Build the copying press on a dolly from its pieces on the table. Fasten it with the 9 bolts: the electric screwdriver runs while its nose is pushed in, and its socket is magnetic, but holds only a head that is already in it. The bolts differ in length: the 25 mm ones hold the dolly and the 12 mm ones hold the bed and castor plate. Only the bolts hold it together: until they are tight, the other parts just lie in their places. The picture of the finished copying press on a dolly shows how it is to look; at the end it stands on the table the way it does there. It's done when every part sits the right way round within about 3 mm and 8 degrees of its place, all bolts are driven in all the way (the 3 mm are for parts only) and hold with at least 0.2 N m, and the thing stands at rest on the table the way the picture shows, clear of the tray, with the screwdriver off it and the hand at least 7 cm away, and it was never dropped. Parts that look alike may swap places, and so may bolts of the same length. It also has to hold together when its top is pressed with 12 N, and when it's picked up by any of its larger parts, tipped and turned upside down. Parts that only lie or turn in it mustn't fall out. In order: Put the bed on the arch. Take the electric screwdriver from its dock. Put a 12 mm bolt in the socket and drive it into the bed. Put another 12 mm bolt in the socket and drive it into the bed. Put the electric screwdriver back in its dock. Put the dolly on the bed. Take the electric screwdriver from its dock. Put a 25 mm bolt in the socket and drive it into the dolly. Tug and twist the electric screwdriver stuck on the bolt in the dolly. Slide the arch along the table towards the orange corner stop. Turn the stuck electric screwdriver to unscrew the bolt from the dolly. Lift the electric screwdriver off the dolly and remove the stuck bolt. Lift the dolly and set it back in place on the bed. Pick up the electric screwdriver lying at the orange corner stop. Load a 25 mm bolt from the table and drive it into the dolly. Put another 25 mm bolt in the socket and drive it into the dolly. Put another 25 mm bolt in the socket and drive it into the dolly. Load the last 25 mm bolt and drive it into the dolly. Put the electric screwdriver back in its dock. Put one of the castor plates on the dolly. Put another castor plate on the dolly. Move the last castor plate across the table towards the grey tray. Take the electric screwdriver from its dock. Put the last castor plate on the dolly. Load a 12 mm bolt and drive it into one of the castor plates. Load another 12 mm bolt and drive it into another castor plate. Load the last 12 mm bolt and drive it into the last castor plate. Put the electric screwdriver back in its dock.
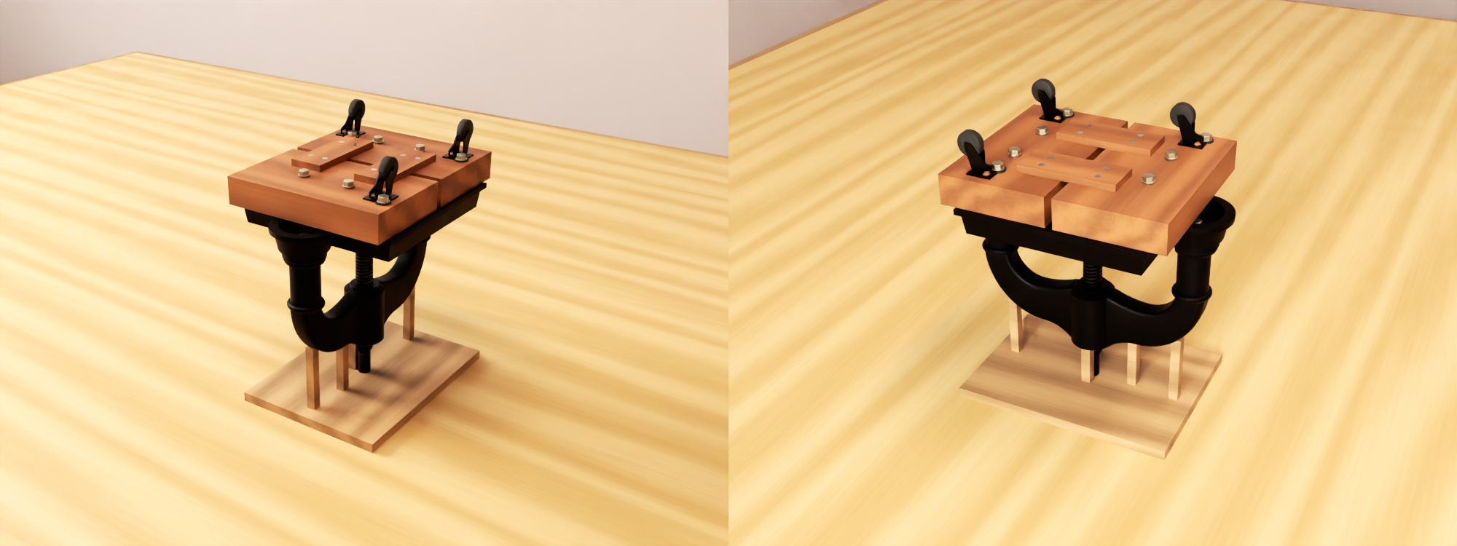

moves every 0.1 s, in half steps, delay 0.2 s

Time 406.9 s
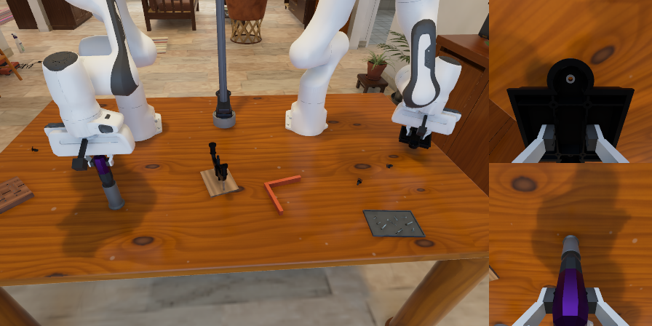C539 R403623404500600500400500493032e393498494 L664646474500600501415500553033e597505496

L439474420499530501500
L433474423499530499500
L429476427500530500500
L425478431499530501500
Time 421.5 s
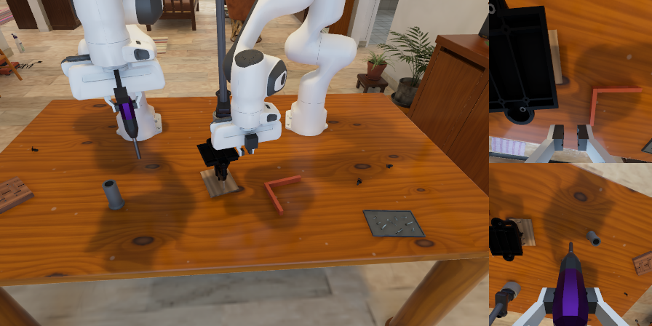C539 R432580408499600500408499460032e391498517 L506626420499600505596499529015e558502495

R596470514500472500500 L593516463506508500500
R596470514500470500500 L592518461504508499500
R596474514501470499500 L595518461504508499500
R598476515501472499500 L596518460506506500500
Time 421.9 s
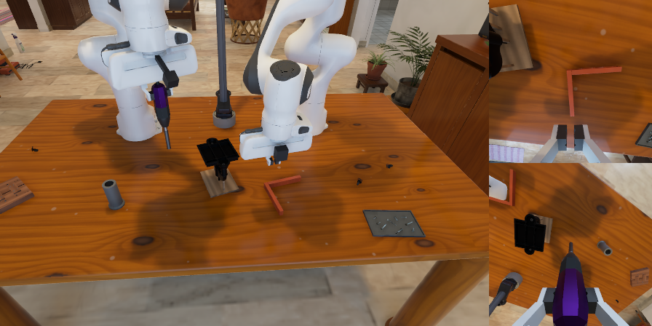C539 R456573412499600500421499439032e395498511 L529629411499600509597499522008e563503490

R595476515500474500500 L597520458504506501500
R596474514499472499500 L596524460503506500500
R596476514499472499500 L597522458504508499500
R596480514500472500500 L596520457506508500500
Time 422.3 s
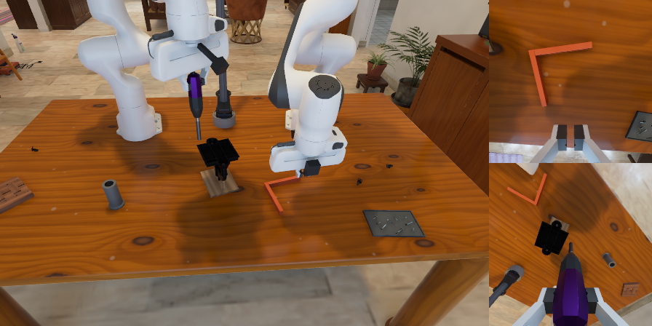C539 R474569414499600500433500425032e398498506 L547633403499599513598499517008e566505485

R596484514501472499500 L596520457504506501500
R598488512501472499500 L593520460504506501500
R599494514499472499500 L595520458503508500500
R596498514499472499500 L595520458504508499500
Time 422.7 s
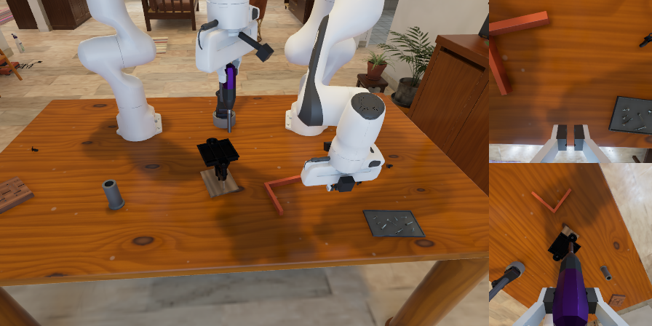C539 R497564417500600500453500412032e408500494 L570638393499599517599499511008e573511474

R588504514500474500500 L596522460506506500500
R575512512501478499500 L592522461504506501500
R559518511500482497500 L593522463503506500500
R541518507499486499500 L585520466503508500500
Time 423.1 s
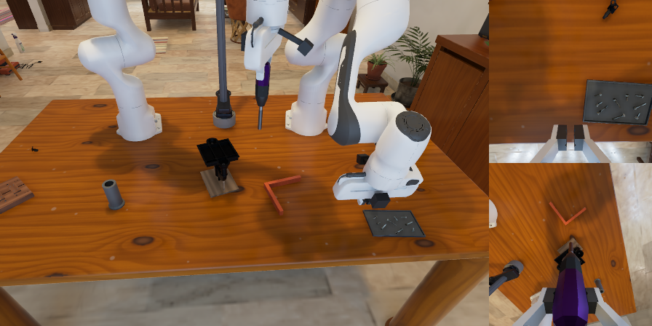C539 R517565420499600500472500404032e417505484 L591642385500598521600499505008e580519465

R523514503 L571516471503506500500
R508510500500498500500 L554510477503504500500
L538506484
L523504491
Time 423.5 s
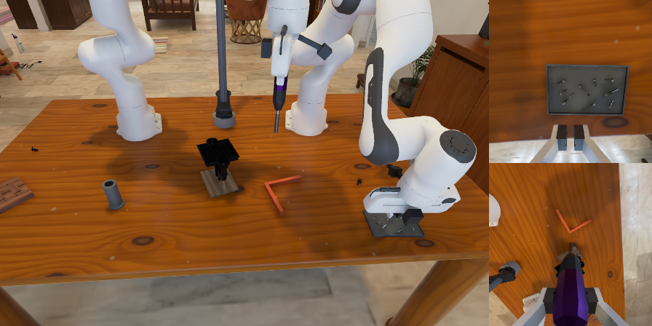C539 R525568421500600500480500402032e421507481 L607646378500597524600500500008e586526459

hold
hold
R500498500
hold
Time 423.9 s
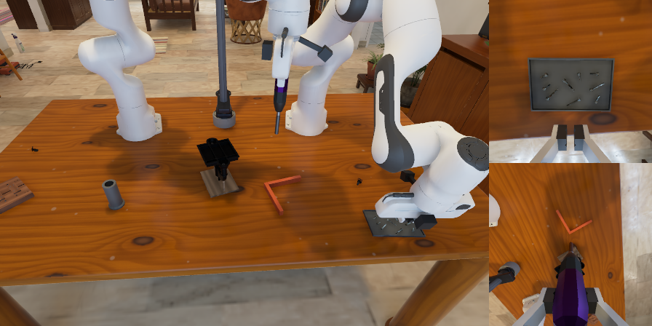C539 R525569422500600500480500402032e421507481 L612647376500597524600500499008e587528458

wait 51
L499500501500498500500
L494502506497492500513
L490502507494488497500
L487504510493482496500
L485506513490476496500
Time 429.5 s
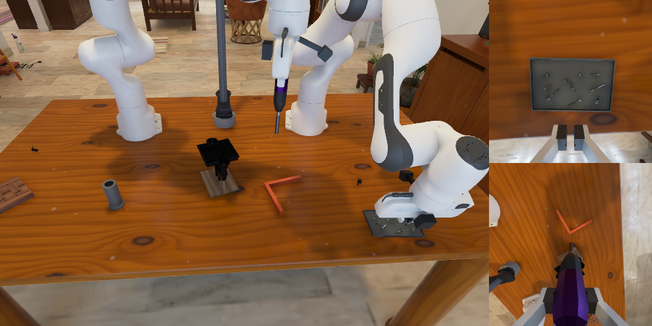C539 R525569422500600500480500402032e421507481 L611647376500597523600500502008e587527458

L485506516490474496500
L482506516489474494500
L483510517490472496500
L483510517489472497500
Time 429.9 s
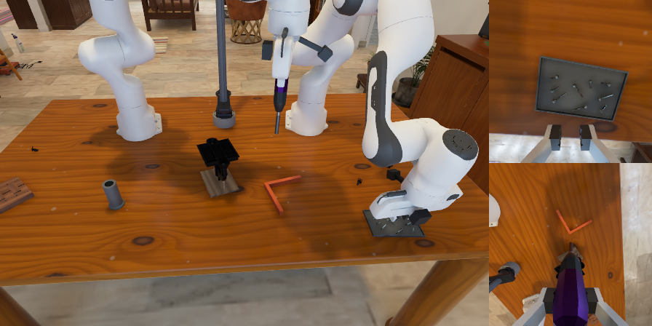C539 R525569422500600500480500402032e421507481 L608648379500599517598497518021e585524461

L485512516489472497500
L483514514489472497500
L486518514490474499500e500496503
L487520510490478499500
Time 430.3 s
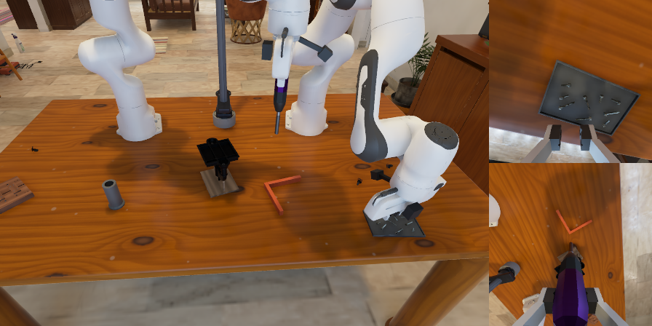C539 R525569422500600500480500402032e421507481 L604650383500600508592497539021e582521463

L493522507493482499500
L493522504494488500500
L499520501497492500500
L499514499
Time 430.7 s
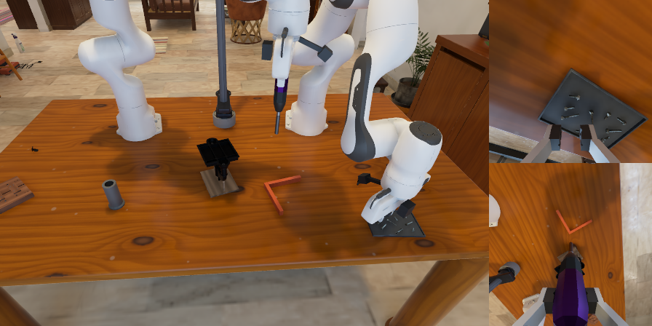C539 R525569422500600500480500402032e421507481 L602655385500600501583499556021e582522462

L497506497
L500502500
hold
hold
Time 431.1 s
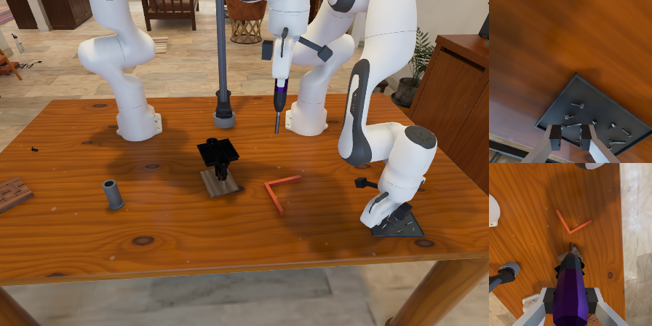C539 R525569422500600500480500402032e421507481 L601657385500600500581500558021e582523461

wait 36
L499504501500498500500
L499508501
L499512501500498500500
L500512500
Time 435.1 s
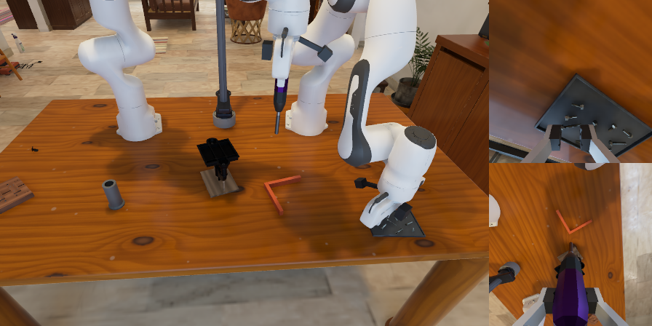C539 R525569422500600500480500402032e421507481 L601658385500600500581500559021e582523461

L500512500
L500510500
L500508500
L500506500
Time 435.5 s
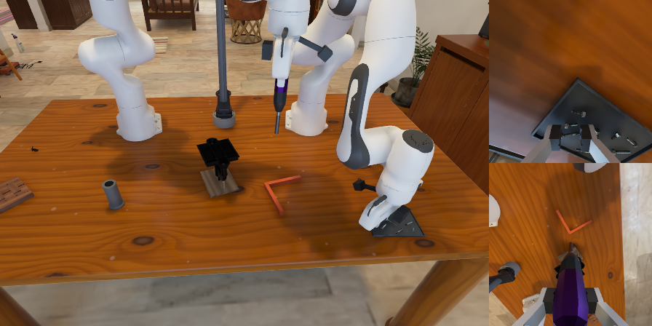C539 R525569422500600500480500402032e421507481 L601661385500600500581500559021e582525459

hold
L499502501
hold
hold
hold
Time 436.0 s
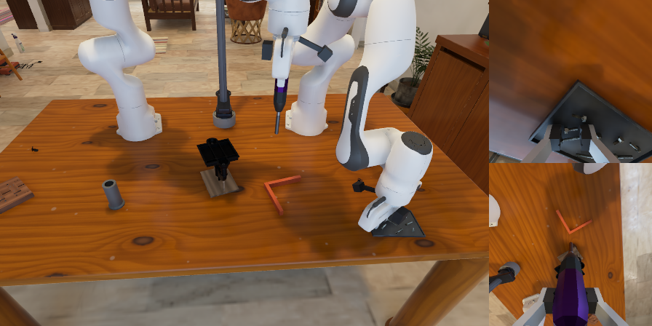C539 R525569422500600500480500402032e421507481 L601662385500600500581500559021e582525459

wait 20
L500500500500500500492
hold
hold
hold
hold
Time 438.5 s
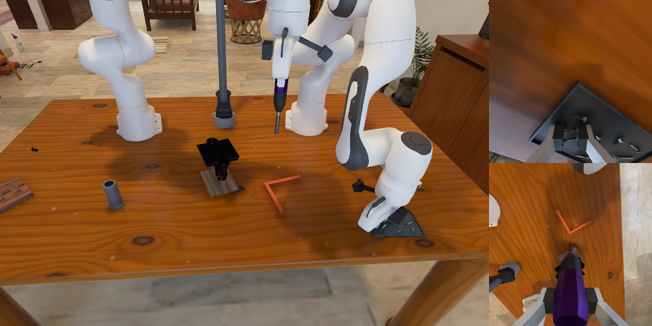C539 R525569422500600500480500402032e421507481 L601662385500600500581500559015e582525459

hold
L500498500
L500494500
L501490499
L501486499
L494486500
L486492500
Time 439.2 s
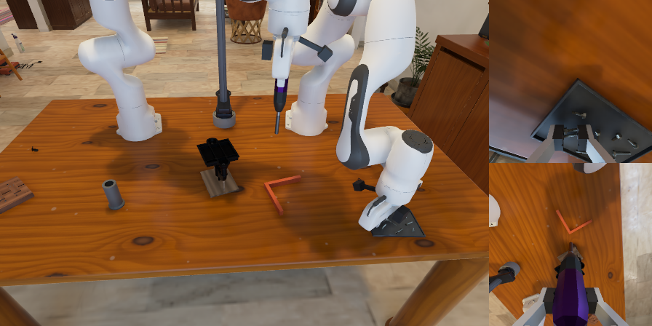C539 R525569422500600500480500402032e421507481 L601660385500600500581500559015e582525460

L470498502
L452498503
L441498503
L443502503
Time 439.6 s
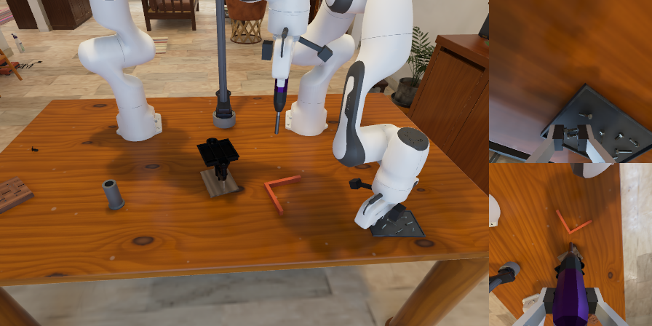C539 R525569422500600500480500402032e421507481 L597659386500600500580500559015e580523461

L458510503
L475514500
L492516503
L497512500
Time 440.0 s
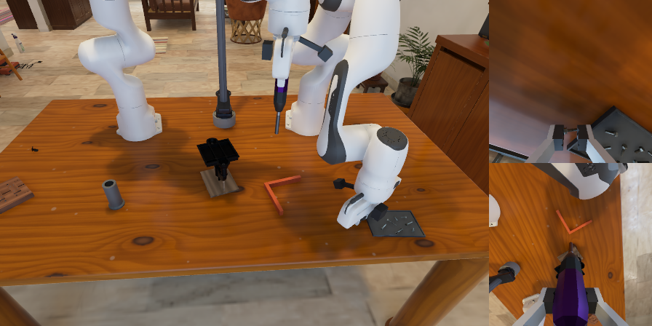C539 R525569422500600500480500402032e421507481 L586660386500600500581500559015e575522461

L500508500
hold
L500502500
hold
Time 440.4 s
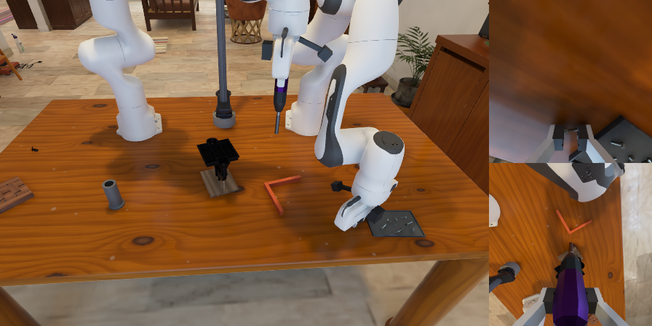C539 R525569422500600500480500402032e421507481 L585662386500600500581500559015e575524459

L500500500500500500506
hold
hold
hold
L500498500
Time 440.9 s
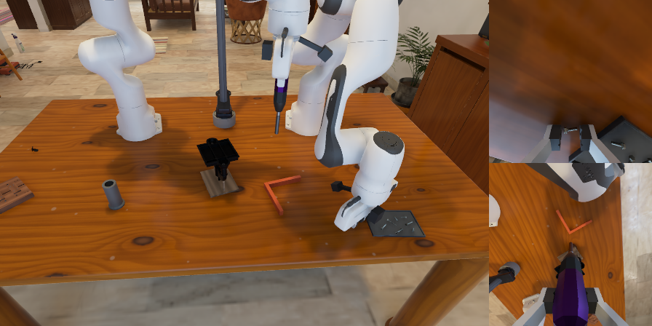C539 R525569422500600500480500402032e421507481 L585662386500600500581500559021e575524459

L500494500
L500488500
L500480500
L501478499
L501484499
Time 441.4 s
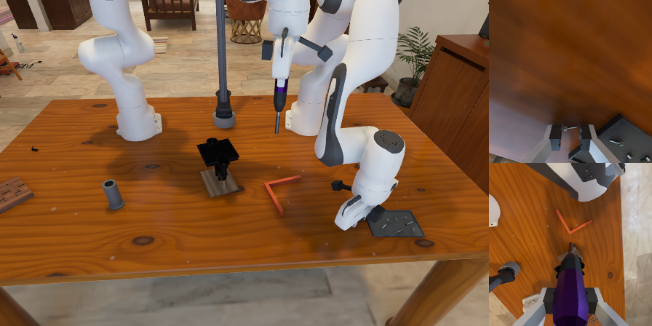C539 R525569422500600500480500402032e421507481 L585661386500600500581500559021e575523460

L500492500
hold
hold
hold
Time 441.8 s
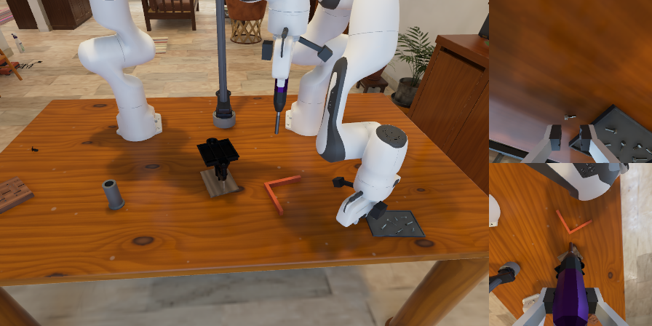C539 R525569422500600500480500402032e421507481 L586658386500600500581500559021e575521462

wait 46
L500500500500496500491
L500500500500480500500
L499500501500462500500
L500500503500440500500
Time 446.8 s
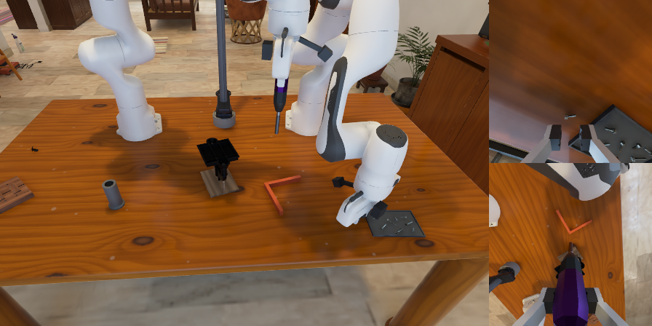C539 R525569422500600500480500402032e421507481 L586657386500600500579500562021e575521462

L501500501500424500500
L501500499500418500500
L500500497500418500500
L500498500500418500500
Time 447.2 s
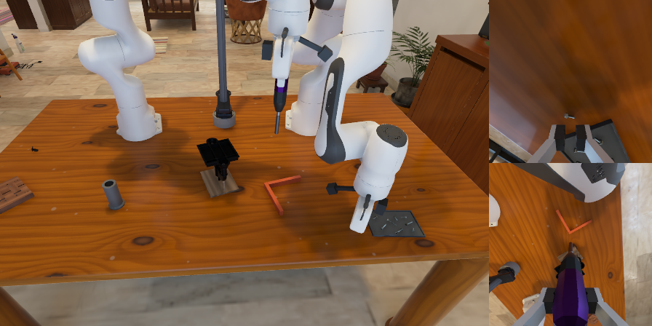C539 R525569422500600500480500402032e421507481 L586658386500600500533500594012e570522461

L500498500500418500503
L500500500500418500500
L497500500501422499500
L499500499501438499495
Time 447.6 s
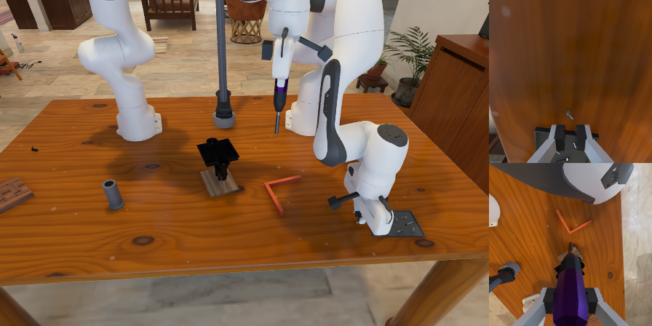C539 R525569422500600500480500402032e421507481 L586657386500600499478500598012e566522461

L500502500500458500500
L504506504500478500500
L506510506
L509514506
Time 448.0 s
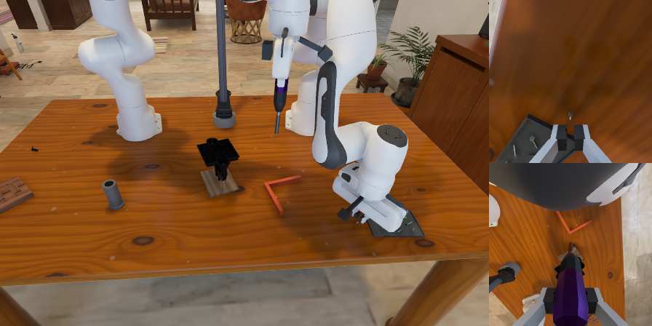C539 R525569422500600500480500402032e421507481 L586658386500600500440500580008e561523461

L507518504
L503516503
L499510501
L500506500
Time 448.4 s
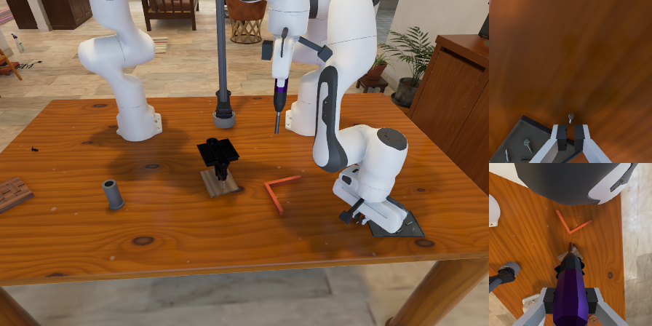C539 R525569422500600500480500402032e421507481 L587661387500600500440500580008e562525459

L501506499
hold
L500502500
hold
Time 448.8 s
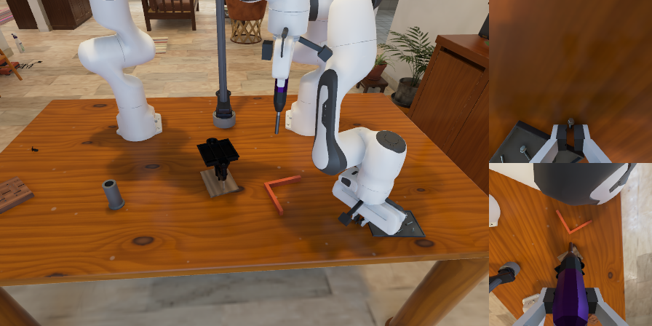C539 R525569422500600500480500402032e421507481 L587662387500600500440500580008e562526458

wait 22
L500500500500500500497
hold
L500500500500500500497
L500500500500500500497
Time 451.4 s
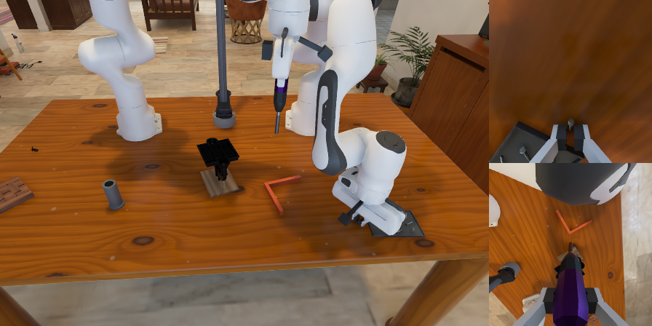C539 R525569422500600500480500402032e421507481 L587663387500600500440500580008e562526458

hold
hold
hold
hold
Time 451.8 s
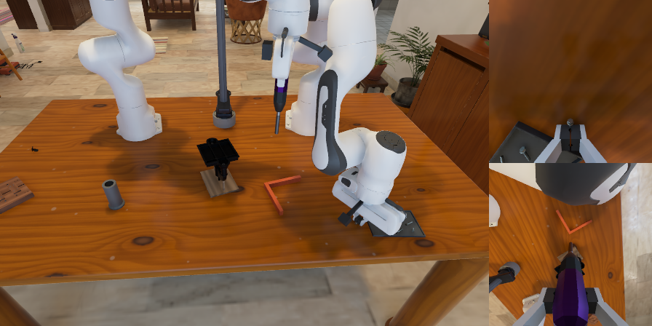C539 R525569422500600500480500402032e421507481 L587663387500600500440500580001e562526458

hold
L500496500
L500490500
L499482501
L499478501
L500480500
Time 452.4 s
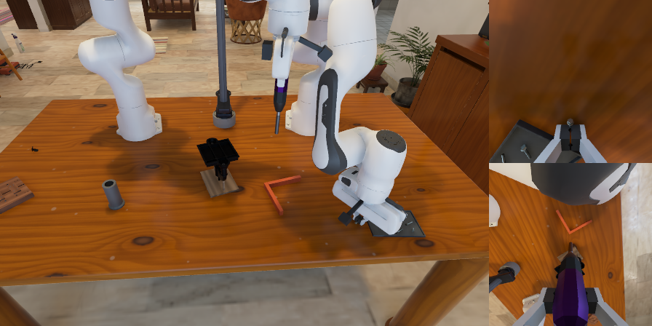C539 R525569422500600500480500402032e421507481 L587661387500600500440500580001e562524459

L500486500
hold
hold
hold
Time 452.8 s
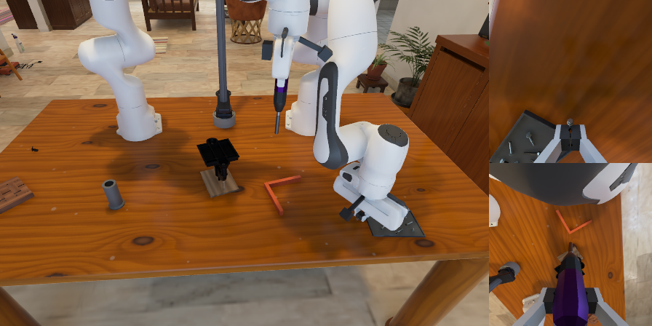C539 R525569422500600500480500402032e421507481 L587657387500600500440500580001e562522461

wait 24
L499498501
L499494501
L499490501500502503500
L496484501503506508500
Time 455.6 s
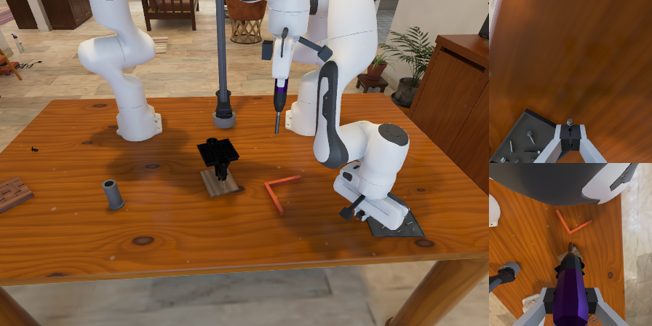C539 R525569422500600500480500402032e421507481 L587657388500600500440500580001e561522462

L492476503504508513500
L486464506506512517500
L479460513506516523500
L473462516507518527500
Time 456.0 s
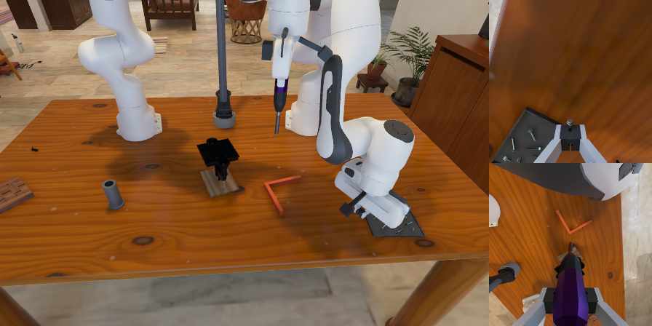C539 R525569422500600500480500402032e421507481 L586654388495600502443496582001e564520464

L469466520507518530500
L465466521507518532500
L462466524507520532500
L459470524504520533500
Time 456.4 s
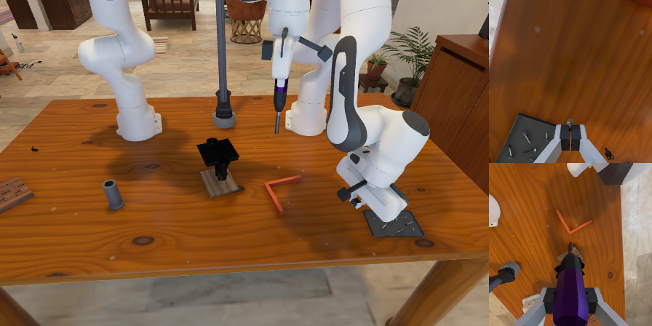C539 R525569422500600500480500402032e421507481 L580645392475596509458481589001e570514470

L458472523504518533500
L459472524503518534500
L459472524500518534500
L459474524500516534500
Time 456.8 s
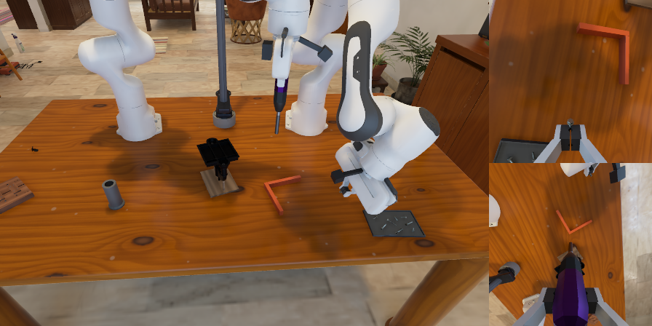C539 R525569422500600500480500402032e421507481 L572640396457589516475471592001e572512472

L459474524500516534500
L456476524499516535500
L455476523499514535500
L455478523499514535500
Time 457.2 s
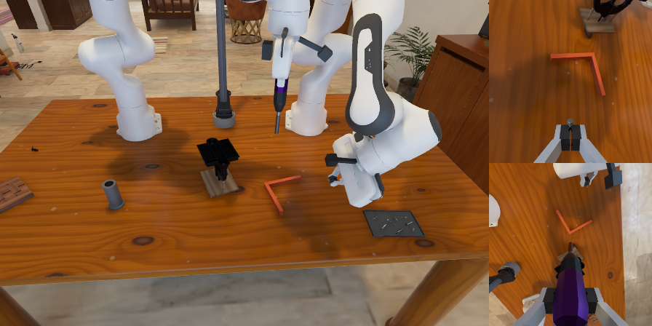C539 R525569422500600500480500402032e421507481 L562633402438575523497468595001e575511474

L456478524497512534500
L456480524496512535500
L456480524495512537500
L456480524496510535500
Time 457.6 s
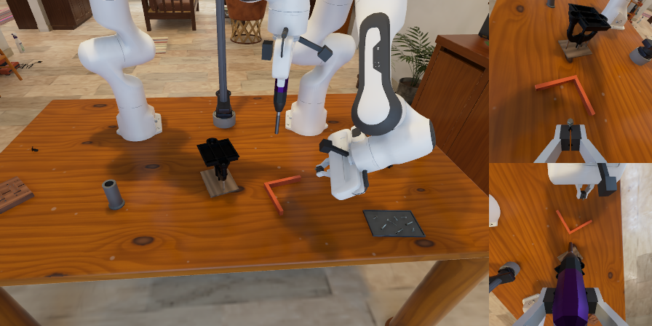C539 R525569422500600500480500402032e421507481 L553629407425560528512471595001e576511474

L456480524496508535500
L456480524495508537500
L456482524495506537500
L458482523493506535500
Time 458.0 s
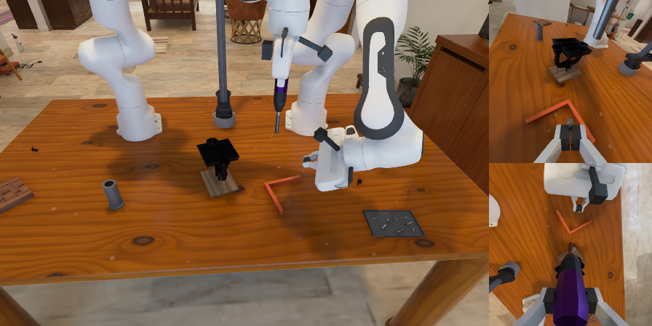C539 R525569422500600500480500402032e421507481 L543624413413538533528482594001e577513472

L456484521495504534500
L455484520495504528500
L458486520496502524500
L465486516496500516500
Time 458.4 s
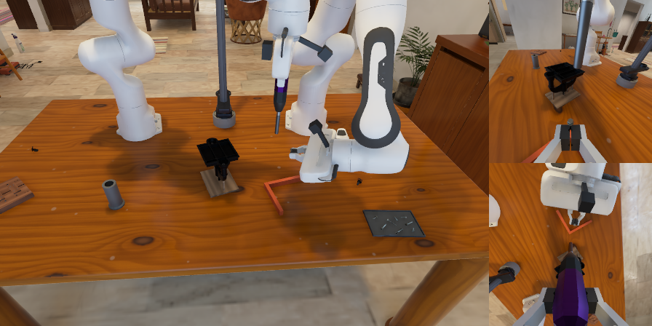C539 R525569422500600500480500402032e421507481 L534620417408519535534493594001e578515470

L473490513500500508500
L480492506
L487494504
hold
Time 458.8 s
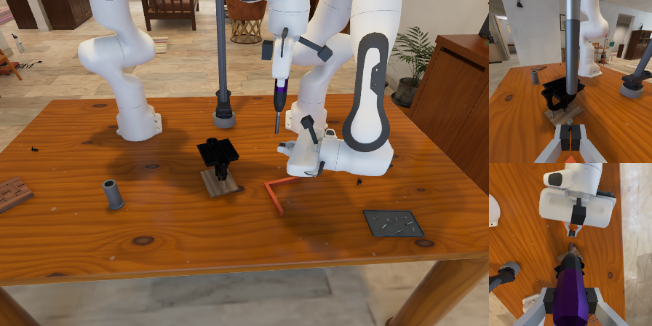C539 R525569422500600500480500402032e421507481 L527618420407508535535500594001e577515469

hold
hold
hold
hold
hold
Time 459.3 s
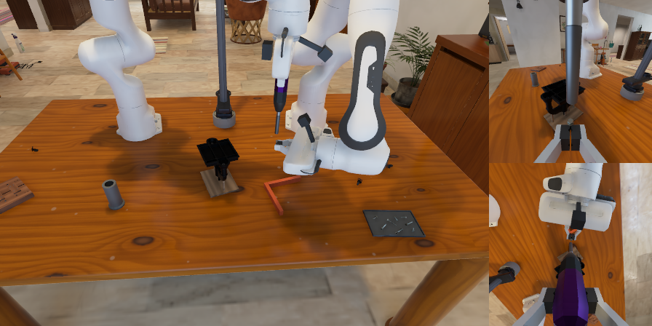C539 R525569422500600500480500402032e421507481 L525617421407508535536500593001e577514470

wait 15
L500500500499500501509
hold
L500500500500500500500
hold
hold
hold
